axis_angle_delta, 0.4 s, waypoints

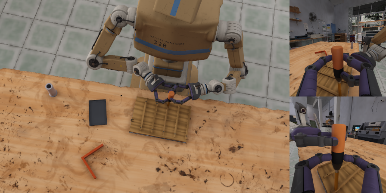R 361 37 147, 63 78 1, 78 -63 0, 24, tips 0 -21 129, 0 19 128. L 356 35 189, 36 -93 0, -93 -36 0, 23, tips 0 20 144, 0 -19 145. Base. Camera 995 -35 1742, -37 -4 -93, -16 99 2

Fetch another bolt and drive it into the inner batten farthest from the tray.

right position: 0.1 0.0 -0.1; rotation: -0.71 0.70 -0.07 0.9; gripper: 0.9; thumb: 0.0 1.4 -0.7; index: 0.0 -2.0 -1.0
left position: 0.0 0.0 -0.2; rotation: 0.97 0.25 0.03 0.2; gripper: 2.3; thumb: 0.0 0.2 0.0; index: 0.0 -0.2 0.0
base: 0.0 0.0 0.0
